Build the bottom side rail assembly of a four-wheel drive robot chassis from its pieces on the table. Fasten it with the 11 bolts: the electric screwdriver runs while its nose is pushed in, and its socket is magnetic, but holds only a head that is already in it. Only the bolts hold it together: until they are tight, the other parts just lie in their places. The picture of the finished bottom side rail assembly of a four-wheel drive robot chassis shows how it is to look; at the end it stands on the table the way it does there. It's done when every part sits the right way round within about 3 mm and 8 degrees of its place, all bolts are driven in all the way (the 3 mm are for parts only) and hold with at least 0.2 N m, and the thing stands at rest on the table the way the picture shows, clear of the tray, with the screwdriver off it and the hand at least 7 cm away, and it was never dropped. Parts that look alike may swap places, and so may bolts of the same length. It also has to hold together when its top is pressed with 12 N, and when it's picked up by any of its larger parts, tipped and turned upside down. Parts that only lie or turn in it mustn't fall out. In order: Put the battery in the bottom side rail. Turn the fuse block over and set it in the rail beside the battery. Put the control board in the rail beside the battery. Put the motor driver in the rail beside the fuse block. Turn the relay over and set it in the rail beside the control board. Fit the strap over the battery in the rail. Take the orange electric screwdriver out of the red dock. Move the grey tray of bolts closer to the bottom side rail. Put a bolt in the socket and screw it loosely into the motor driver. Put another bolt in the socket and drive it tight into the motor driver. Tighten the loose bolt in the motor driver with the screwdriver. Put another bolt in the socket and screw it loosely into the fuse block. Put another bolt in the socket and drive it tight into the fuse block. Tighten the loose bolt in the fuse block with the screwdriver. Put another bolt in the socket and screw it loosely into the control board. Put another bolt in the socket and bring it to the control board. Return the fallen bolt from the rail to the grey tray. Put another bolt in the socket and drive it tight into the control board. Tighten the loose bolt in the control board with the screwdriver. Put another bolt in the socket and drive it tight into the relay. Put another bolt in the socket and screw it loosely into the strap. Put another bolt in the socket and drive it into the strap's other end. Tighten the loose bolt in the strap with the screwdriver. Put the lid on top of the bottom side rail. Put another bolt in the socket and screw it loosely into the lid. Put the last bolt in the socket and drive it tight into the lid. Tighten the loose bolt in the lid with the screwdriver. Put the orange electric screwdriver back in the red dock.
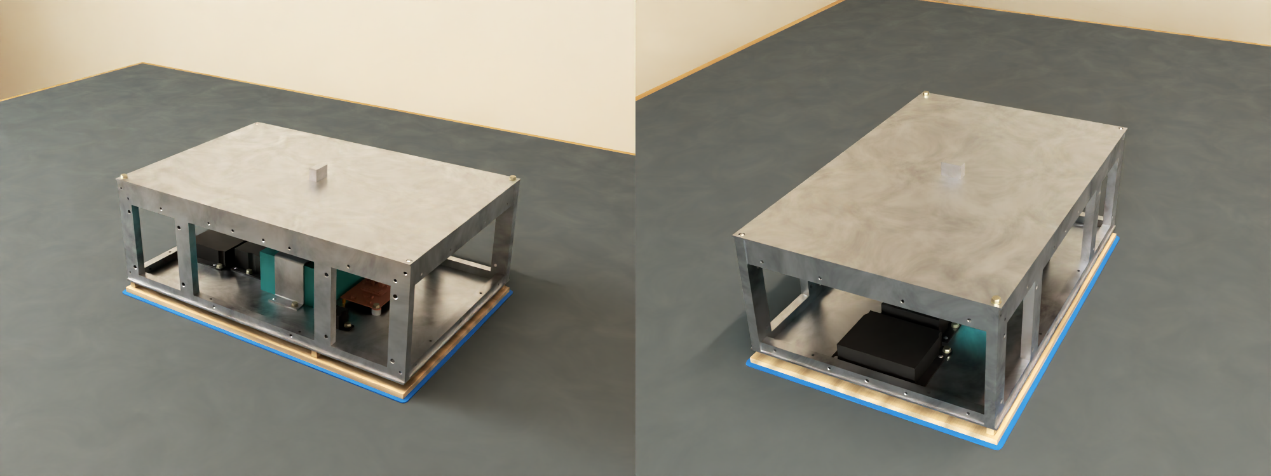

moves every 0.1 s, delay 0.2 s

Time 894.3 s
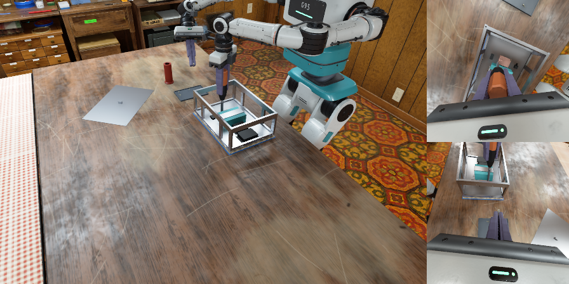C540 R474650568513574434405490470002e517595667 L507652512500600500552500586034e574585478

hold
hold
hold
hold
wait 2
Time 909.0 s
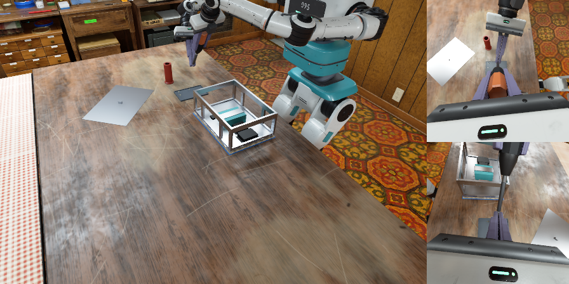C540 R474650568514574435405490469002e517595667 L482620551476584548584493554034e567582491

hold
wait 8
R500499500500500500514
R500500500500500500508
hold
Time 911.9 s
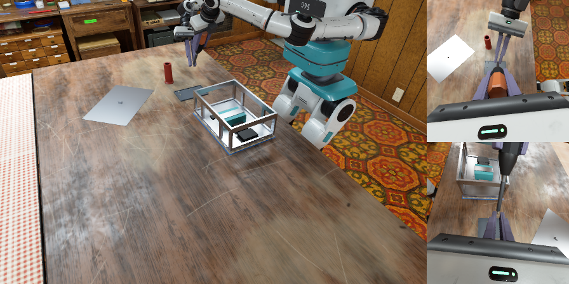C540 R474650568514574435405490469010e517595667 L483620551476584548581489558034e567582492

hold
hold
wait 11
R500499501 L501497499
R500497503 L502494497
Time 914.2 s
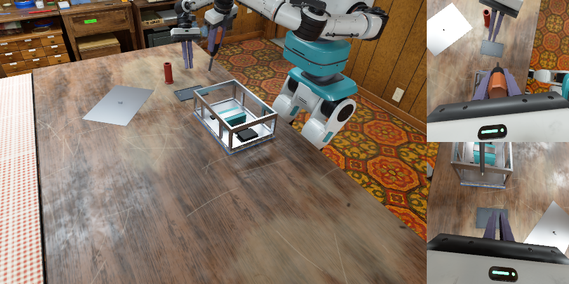C540 R469656570510588453408490463010e514593661 L501618540485595527569490572034e572575483

R483530499523495507500 L541507479486489490500
R484525498521495506500 L528516484490491492500
R486522498517496505500 L516526490494495495500
R489519499514497504500 L507532496497498498500
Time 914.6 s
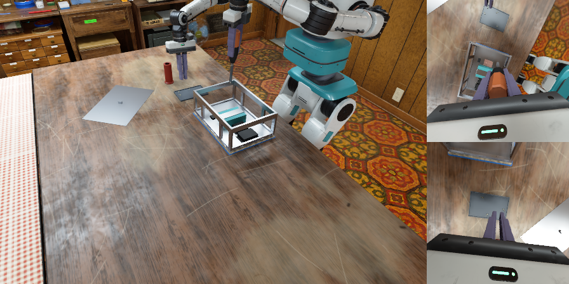C540 R460670569502599490412497452010e507591634 L520622530498600503553499585034e576570478

R492514500511498503500 L502534500
R496509499507498502500 L501535500
R498505499503499502500 L500533500
L500529500
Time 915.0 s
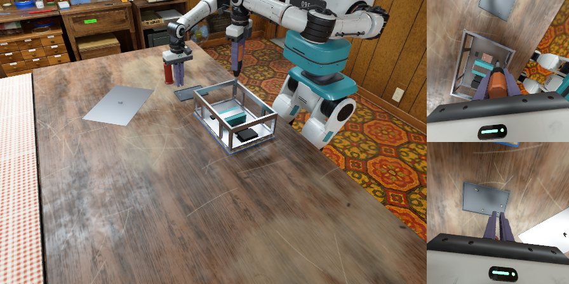C540 R457676569498600505414501449010e507593622 L521635529500600500552500586034e576574476

L500523501
R500500500500500500500 L500515501
L500507501
hold
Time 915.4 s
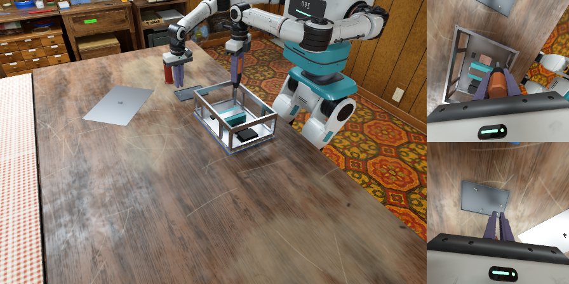C540 R457677568497600507414501448010e507594620 L521648529500600500552500586034e576581475

hold
hold
hold
hold
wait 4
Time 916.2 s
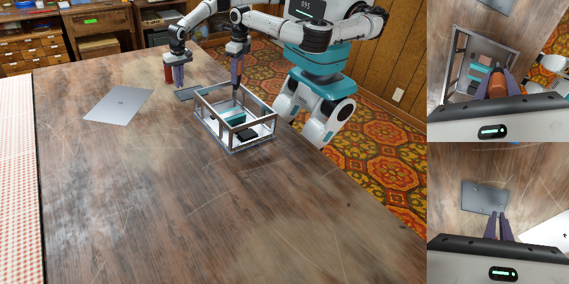C540 R457678568497600507414501448010e507594620 L521649529500600500552500586034e576582475

hold
hold
hold
hold
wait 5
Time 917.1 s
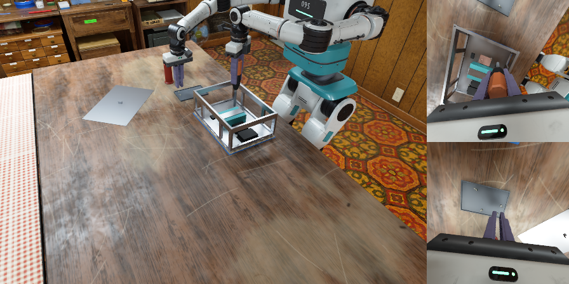C540 R456677568497600507414501448010e507594620 L521649529500600500552500586034e576582475

hold
hold
hold
hold
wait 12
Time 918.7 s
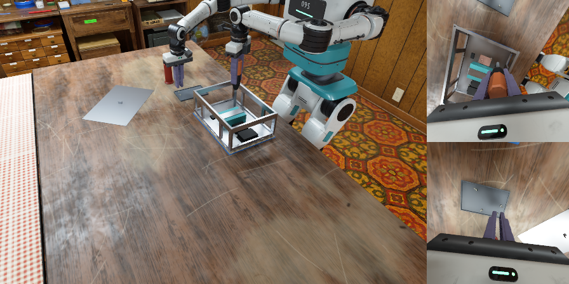C540 R457677568497600507414501448010e507594620 L521649529500600500552500586034e576582475

hold
hold
hold
hold
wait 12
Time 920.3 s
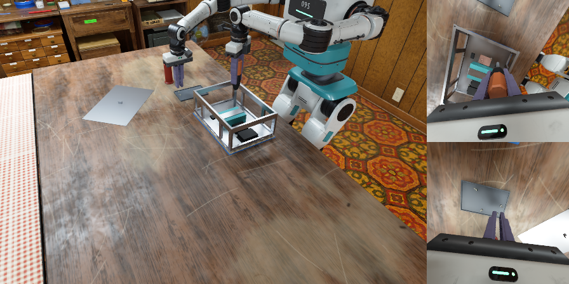C540 R457677568497600507414501448010e507594620 L521649529500600500552500586034e576582475

hold
hold
hold
hold
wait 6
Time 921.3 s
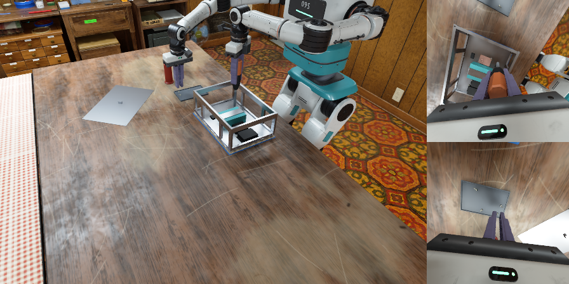C540 R457677568497600507414501448010e507594620 L521649529500600500552500586034e576582475

hold
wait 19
L501499500
R500501500 L501500498
R500502500 L502501497
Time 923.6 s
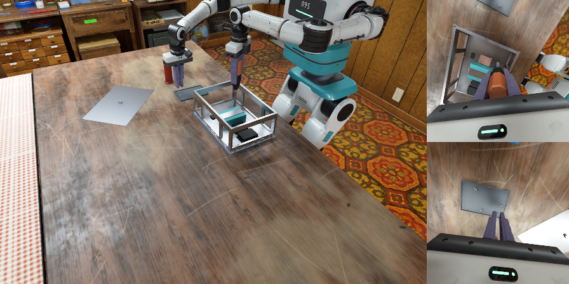C540 R456677568497600507414501448010e507594620 L521649529500600500552500586034e576582475

R500505501500499500500 L502502498
R500507501
R500509501500499500500 L499500501
R500510500
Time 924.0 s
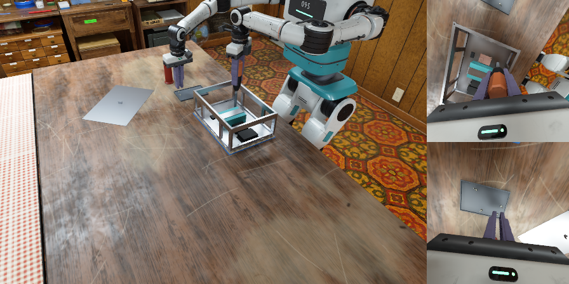C540 R456679569497600507415501448010e507595620 L522650528500600500552500586034e576583475

R500509501500499500500
R500508501 L500499499
R500507501500499500500
R500505500 L501499499
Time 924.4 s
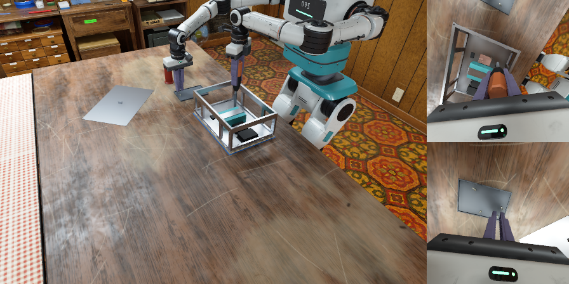C540 R457683569497600507416501446010e507596619 L522650528500600500552500586034e576583475

R499503500
R500503500 L502500500
R500503500 L501500501
R500503501
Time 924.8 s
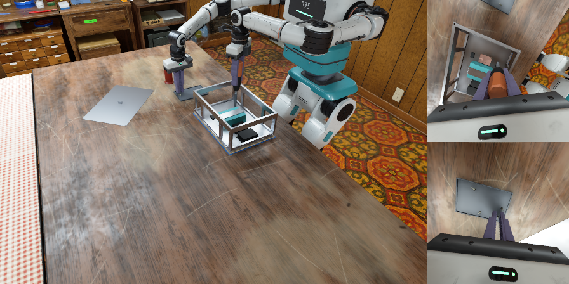C540 R456685569497600507416502446010e508598618 L522650528499600500552500586034e576583474

R500503501 L500501501
R500503500 L499501500
R500503500 L499502500
R500503500
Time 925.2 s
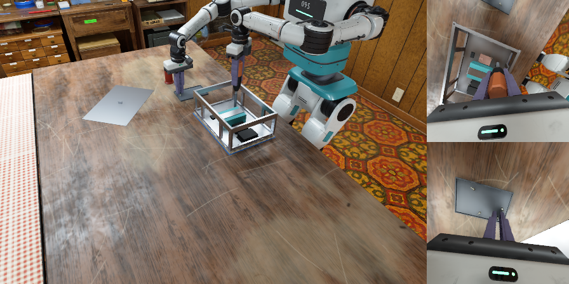C540 R456687569497600507416501446010e508599618 L522650528500600500552500586034e576583475

L500502500
hold
hold
hold
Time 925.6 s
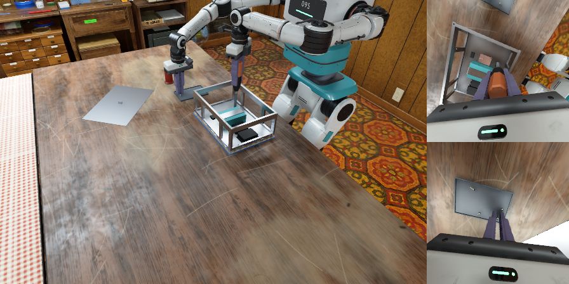C540 R456687569497600507416501446010e508599618 L522650528500600500552500586034e576583475

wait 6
L500500500
L500497500
L499494501
L498493502
hold
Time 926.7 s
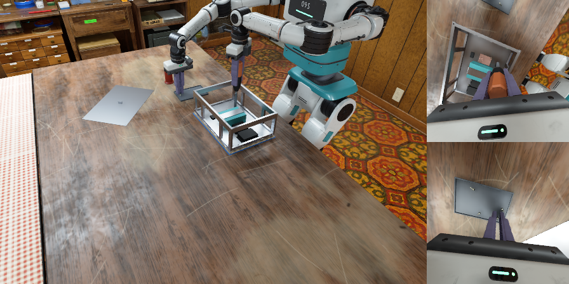C540 R456687569497600507416501446010e508599618 L522650528500600500552500586034e576583475

hold
hold
hold
hold
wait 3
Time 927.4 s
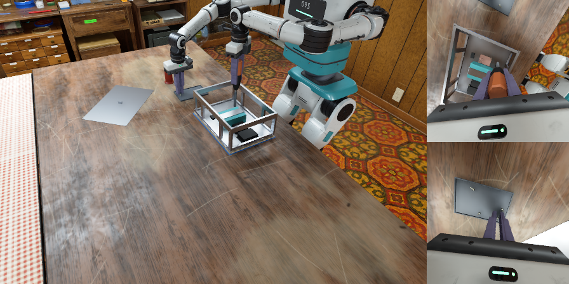C540 R456687569497600507416501446010e508599618 L522649529500600500552500586034e576582475

hold
hold
hold
hold
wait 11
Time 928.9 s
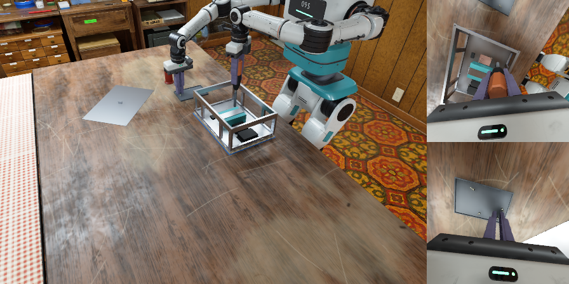C540 R456687569497600507416501446010e508599618 L522649529500600500552500586034e576582475

hold
hold
hold
hold
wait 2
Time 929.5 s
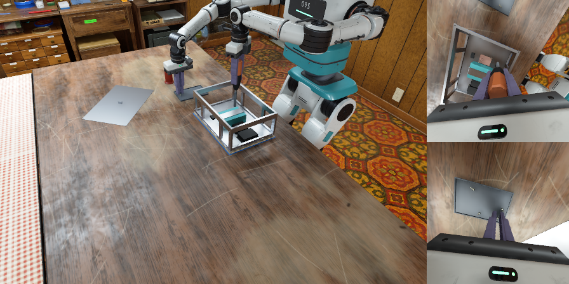C540 R456687569497600507416501446010e508599618 L522649529500600500552500586034e576582475

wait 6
L501501499
L501503498
L501503498
L500501500
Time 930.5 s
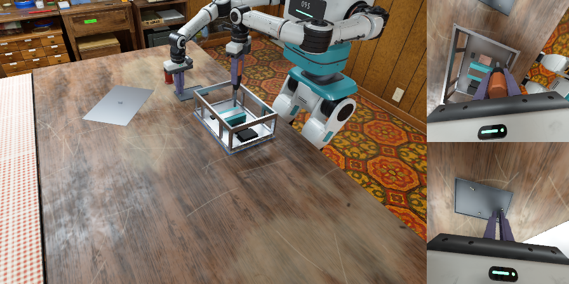C540 R456687569497600507416501446010e508599618 L522649528499600500552500586034e576583475

L499501501
hold
hold
hold
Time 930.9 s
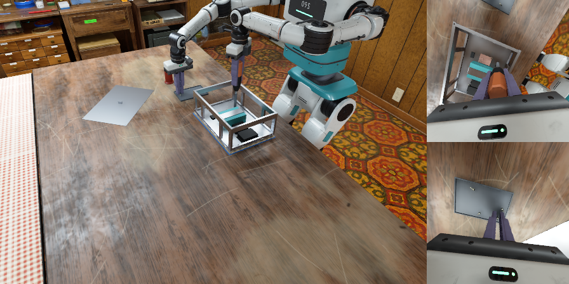C540 R456687569497600507416501446010e508599618 L522650528500600500552500586034e576583475

L500501499
hold
L501499499
L501499500
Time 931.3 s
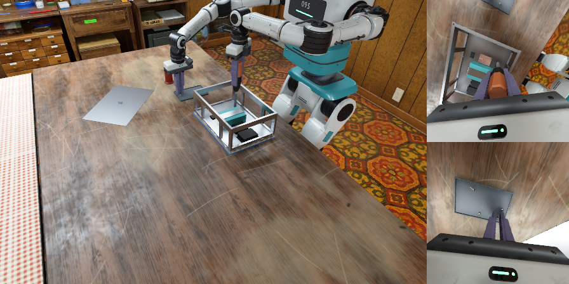C540 R456687569497600507416501446010e508599618 L522651528500600500552500586034e576583475

L501499501
hold
L501499502
L500499501
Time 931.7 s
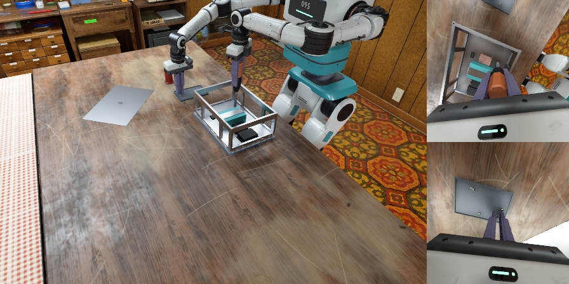C540 R456687569497600507416501446010e508599618 L522651528499600501552500586034e576583474

L499499500
L499500499
hold
L500501500
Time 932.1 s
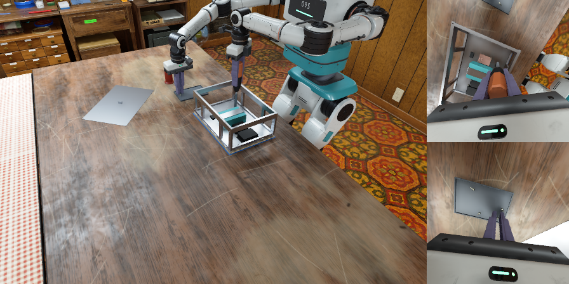C540 R456687569497600507416501446010e508599618 L522651528500600500552500586034e576584475

hold
hold
hold
hold
hold
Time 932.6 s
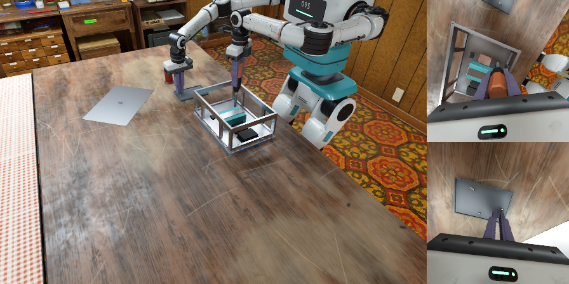C540 R456687569497600507416501446010e508599618 L522651528499600500552500586034e576584474

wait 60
L499499499
hold
L499500500
hold
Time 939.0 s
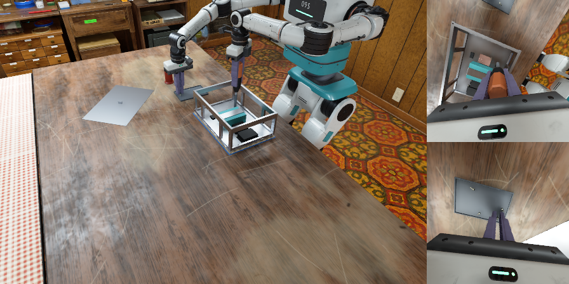C540 R456687569497600507416501446010e508599618 L522651528500600501552500586034e576584474

L500500499
hold
hold
L500500500
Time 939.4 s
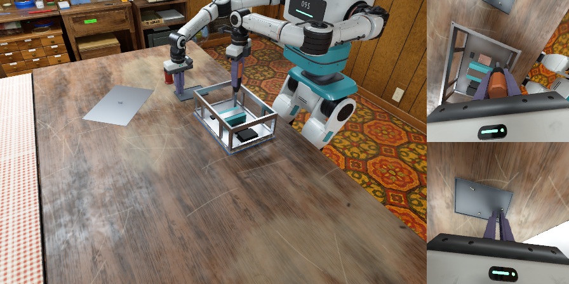C540 R456687569497600507416501446010e508599618 L522651528500600501552500586034e576584474

hold
L500501500
hold
hold
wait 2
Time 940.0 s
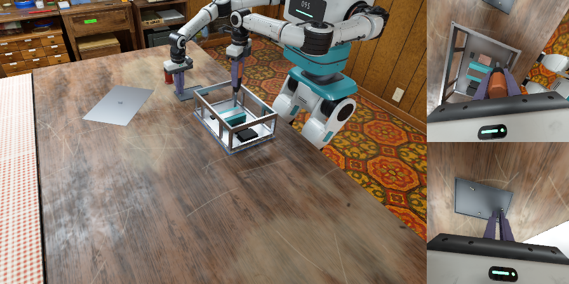C540 R456687569497600507416501446010e508599618 L522651528499600501552500586034e576584474

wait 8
L500503500
hold
L500504500
hold
hold
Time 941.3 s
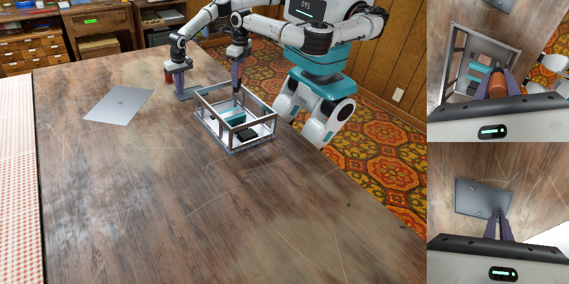C540 R456687569497600507416501446010e508599618 L522652528499600501552500586034e576584474

L499504500
hold
hold
L500503500
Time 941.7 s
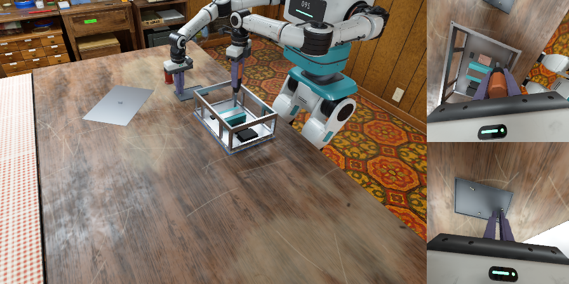C540 R456687569497600507416501446010e508599618 L522652528500600500552500586034e576584475

hold
hold
hold
R500502500501500500497 L500504500
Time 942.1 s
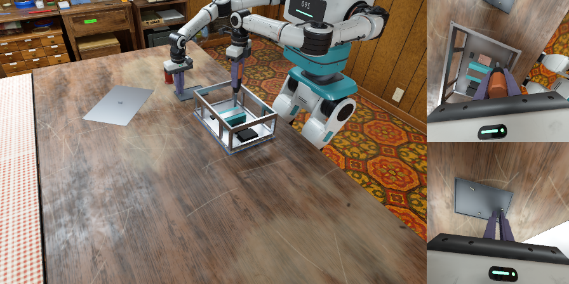C540 R456687569497600507416501446010e508599618 L522652528499600500552500586034e576584475

hold
L500505500
hold
hold
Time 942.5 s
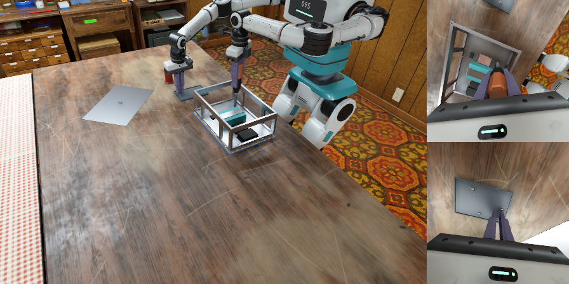C540 R456687569497600507416501446007e508599618 L522653528499600500552500586034e576584475

hold
hold
L500504500
hold
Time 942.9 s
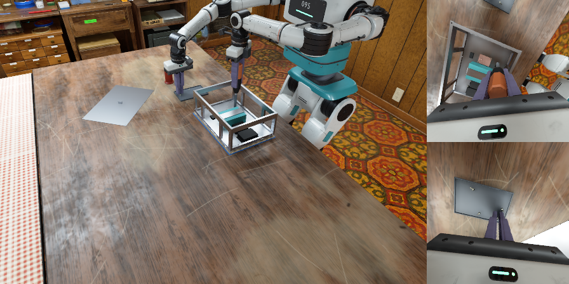C540 R456687569497600507416501446007e508599618 L522653528499600500552500586034e576584475

hold
L500505500
hold
hold
